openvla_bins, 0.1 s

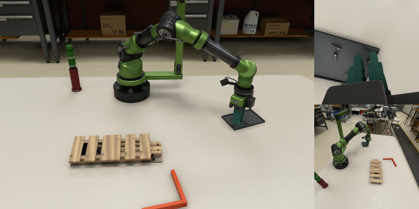R 315 59 1143, 0 83 55, -64 42 -64, 11. Camera 723, 0 -83 -56

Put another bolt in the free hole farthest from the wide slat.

127 129 129 125 132 134 30
